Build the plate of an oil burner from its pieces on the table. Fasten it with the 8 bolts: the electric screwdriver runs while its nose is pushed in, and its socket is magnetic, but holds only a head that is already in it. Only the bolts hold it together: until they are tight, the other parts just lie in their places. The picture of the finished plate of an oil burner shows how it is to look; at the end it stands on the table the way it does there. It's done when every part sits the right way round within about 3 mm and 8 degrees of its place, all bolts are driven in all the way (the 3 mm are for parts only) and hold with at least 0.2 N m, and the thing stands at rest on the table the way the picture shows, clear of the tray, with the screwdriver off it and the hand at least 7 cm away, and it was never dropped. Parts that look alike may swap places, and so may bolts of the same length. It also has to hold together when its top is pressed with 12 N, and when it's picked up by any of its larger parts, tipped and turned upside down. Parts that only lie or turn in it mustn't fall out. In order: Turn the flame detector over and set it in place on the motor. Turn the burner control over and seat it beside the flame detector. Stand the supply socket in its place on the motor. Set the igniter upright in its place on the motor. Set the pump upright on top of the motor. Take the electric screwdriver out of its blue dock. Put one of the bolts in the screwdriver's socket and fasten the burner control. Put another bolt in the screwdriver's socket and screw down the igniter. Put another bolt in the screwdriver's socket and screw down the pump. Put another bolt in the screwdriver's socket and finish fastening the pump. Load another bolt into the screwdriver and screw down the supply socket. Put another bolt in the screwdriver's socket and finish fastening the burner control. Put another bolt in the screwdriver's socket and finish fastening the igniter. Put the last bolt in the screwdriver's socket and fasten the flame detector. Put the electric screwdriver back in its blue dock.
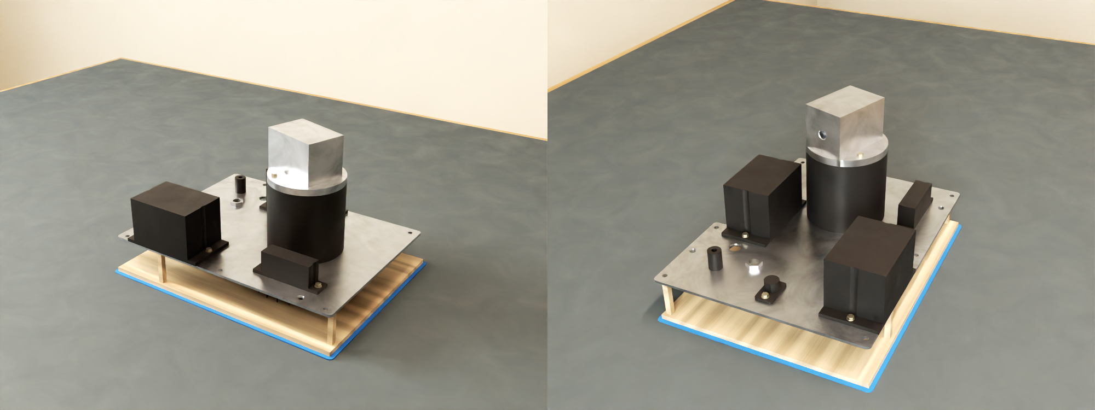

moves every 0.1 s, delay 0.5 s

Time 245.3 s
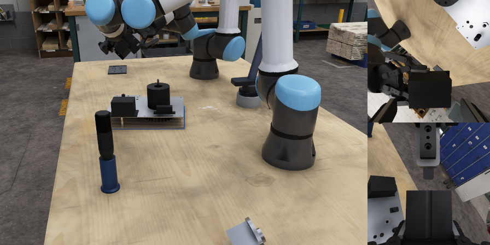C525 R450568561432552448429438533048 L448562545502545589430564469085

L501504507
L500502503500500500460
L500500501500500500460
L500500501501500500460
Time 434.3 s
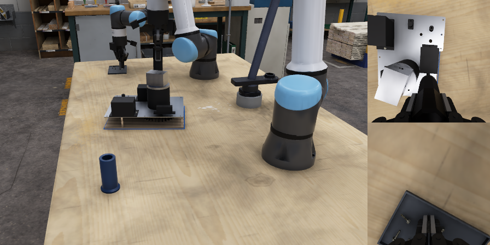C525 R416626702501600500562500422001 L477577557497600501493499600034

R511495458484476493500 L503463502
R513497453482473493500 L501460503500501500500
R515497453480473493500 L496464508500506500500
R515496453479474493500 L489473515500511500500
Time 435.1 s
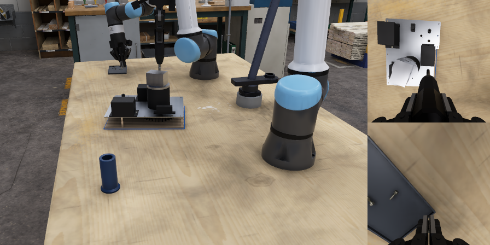C525 R423620677520594474590472466001 L478558559497600502497498600034

R511498450476481495500 L468498539501526500500
R512498451477483496500 L469499538501525500500
R513498452476484496500 L471503535501523500500
R513497452476486495500 L474508530500521500500
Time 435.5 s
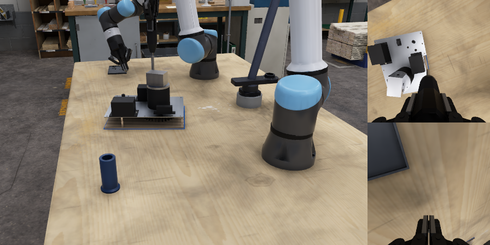C525 R428618659538583459592460505001 L469553569499600501523499597034

R513496452476488495500 L481516522500516501500
R513496452477489496500 L490523513501509501500
R512497453477491496500 L497524506501504500500
R512498453477493495500 L500522502
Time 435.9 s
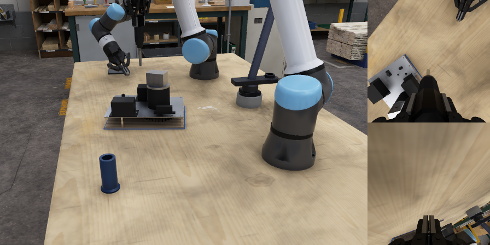C525 R434617635559560446580465548001 L454553588500600502562499579034

R512497455479495495500 L501516500
R512496459482496496500 L501509499
R509496469487498497500 L501503499
R506499481492499498500 L501500500
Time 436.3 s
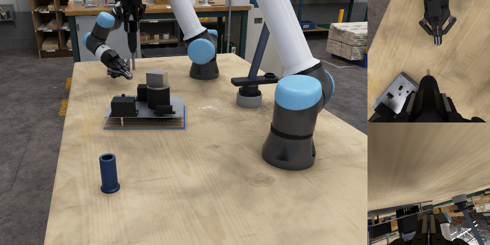C525 R440615614572537441568481571001 L448562595500600502574499567034

R503500490495500499500
hold
hold
R500500500
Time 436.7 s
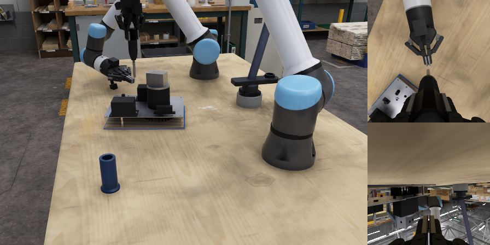C525 R445613597578518439562496578001 L449568595500600502574499567034

hold
hold
hold
hold
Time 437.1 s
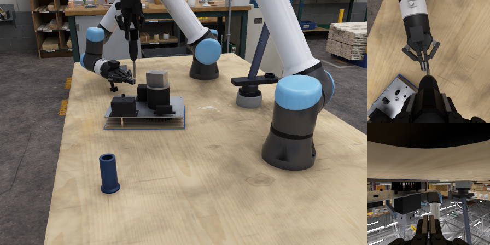C525 R445613594578514439562499578001 L449567595500600502574499567034

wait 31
L499499498
L498498496
L498498495
L498498495
L498500497
hold
hold
L500499499
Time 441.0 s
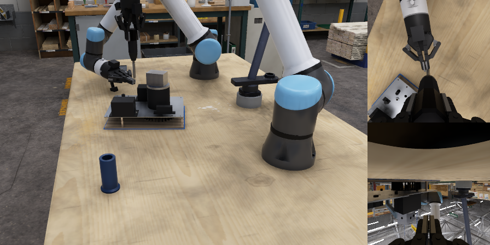C525 R445613594578514439562499578001 L448567594500600502574499567034

hold
hold
hold
hold
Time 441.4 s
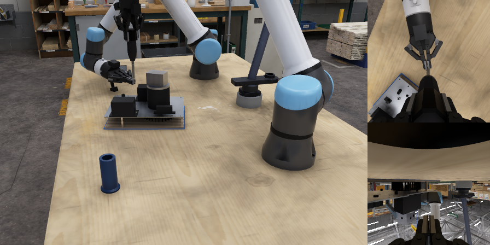C525 R445613594578514439562499578001 L448568593500600502574499567034

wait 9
L500501500
hold
hold
hold
hold
hold
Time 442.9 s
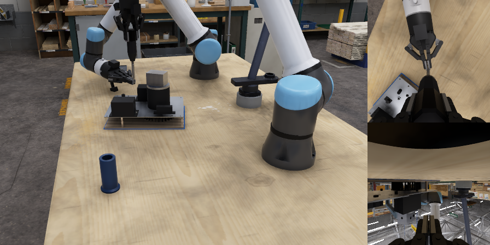C525 R445613594578514439562499578001 L448568592500600502574499567034

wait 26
L500500500500499501500
L500500500500493501500
L500500500500486500500
L500500500500483500500
L500499500500483500500
L500499500500483500500
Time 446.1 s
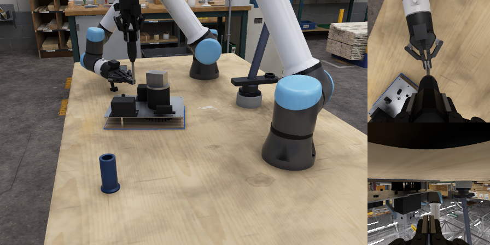C525 R445613594578514439562499578001 L448568592500600502574499568034

L500499500500483501500
L500499500500483501500
L500499500500483500500
L500499500500483500500
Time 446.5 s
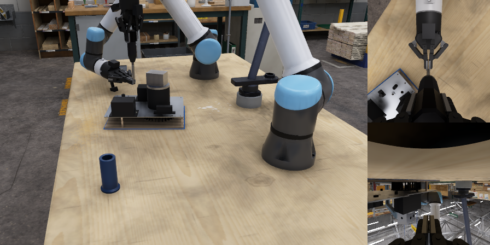C525 R445613594578514439562499578001 L448569592499600502556499583034

L500499500500483500500
L500499500500483500500
L500499500500482500500
L500499500500483500500
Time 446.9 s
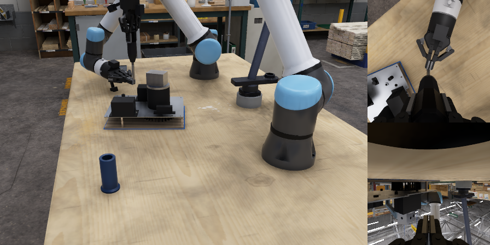C525 R445613594578514439562499578001 L448569592499600502532499595034

L500499500500483500500
L500499500500483500500
L500499500500483501500
L500499500500483501500
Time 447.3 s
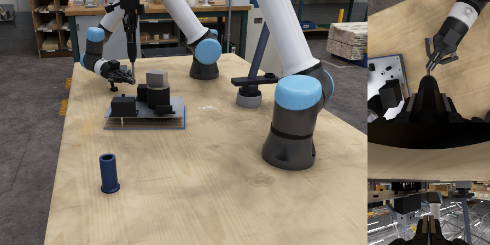C525 R445613594578514439562499578001 L448569592499600502510498600034

L500498500500483500500
L500498499500482500500
L500499499500485500500
L500499500500498500500
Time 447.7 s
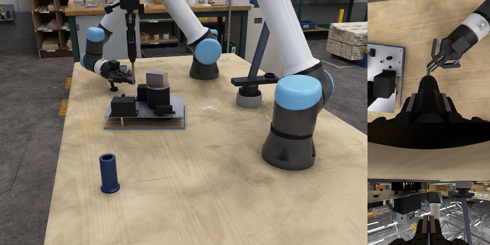C525 R445613594578514439562499578001 L448569592498600502480498598034

L500500500500511500500
L500500500500518500500
L500499500500519500500
L500499500500518500500
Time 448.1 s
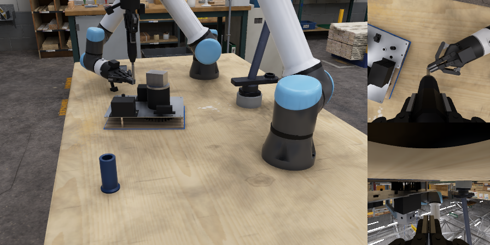C525 R445613594578514439562499578001 L448569592498600502456497590034

L500499500500516500500
L500499500500510500500
hold
hold
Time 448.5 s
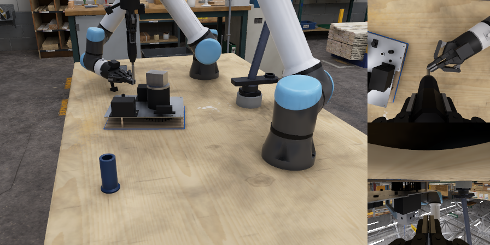C525 R445613594578514439562499578001 L448569592498600502474498596034

hold
hold
hold
hold
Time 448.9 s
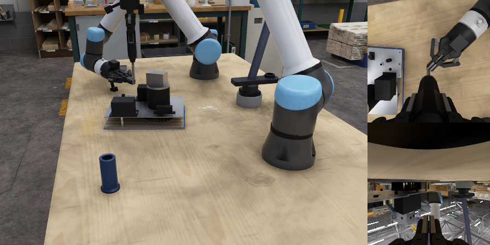C525 R445613594578514439562499578001 L448569592498600502493498600034

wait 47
R500500500500500500514
R500500500500500500503
hold
L500499500
hold
R499500500
L500497499
R497500503 L500493498
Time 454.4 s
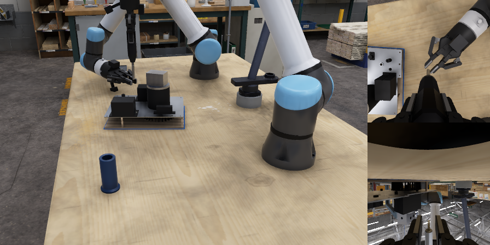C525 R445613594578514439562499578010 L448569592498600502493498600034

R493500507500500501500 L502488498
R489499515498499506500 L506482492
R487499524497498511500 L510478484
R486499533496497517500 L516478476
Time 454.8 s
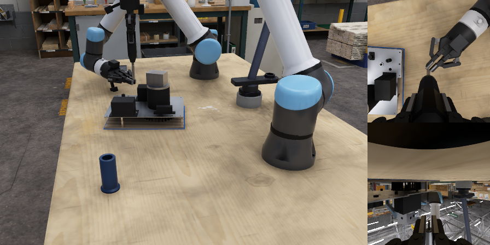C525 R445613594578514439562499578008 L448569592498600502493498600034

R487500539495495522500 L524480470
R487501543496494525500 L528481466
R486503545497493526500 L529482464
R485502547498492527500 L530482463499500499500
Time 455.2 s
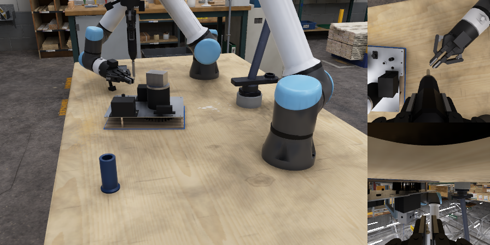C525 R442613598577516439562503579008 L449564590498600502493498600034

R485500549500492527500 L531481463
R485500548501492526500 L530482463
R485501546503491525500 L528483465
R487502546505490525500 L524486467499500499500
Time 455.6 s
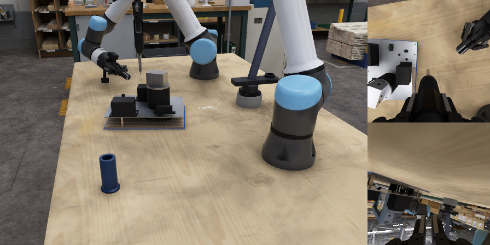C525 R436614617572538442550529581008 L460555576498600503493497600034

R488502546506490524500 L520490470
R488502546508491523500 L515498478
R486500547510491522500 L510503486
R485499547511490521500 L505506494
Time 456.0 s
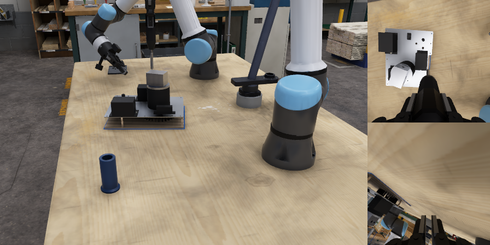C525 R429614638558563449526546585008 L474548560499600502493498600034

R485499549512490520500 L501505498
R486499549514491519500 L500503500
R486499548515492517500
R488502544515492515500 L500499500
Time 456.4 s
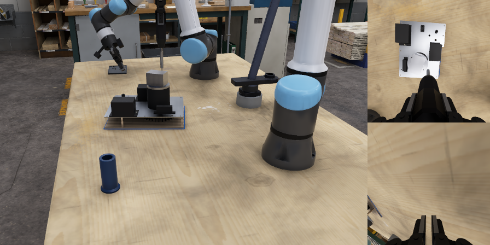C525 R424615655541581460502544590008 L481545549499600502493498600034

R491506537514493512500
R494509528511496509500
R495512518507498506500
R497512509504498503500
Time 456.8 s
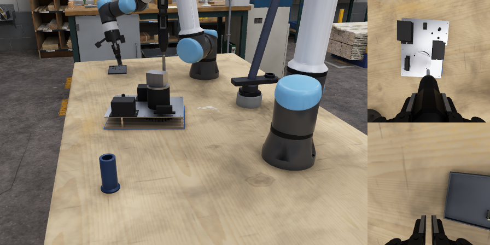C525 R417615679517597481476523594008 L482548547499600501493499600034

R499510503
R500506500501500501500
hold
hold
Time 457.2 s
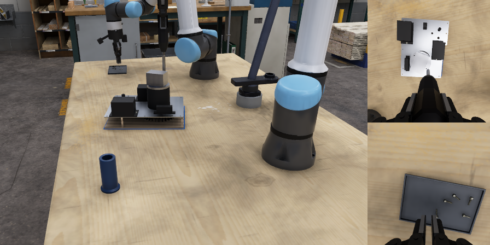C525 R413618694503600498466503594008 L482548547499600501493498600034

hold
hold
hold
hold
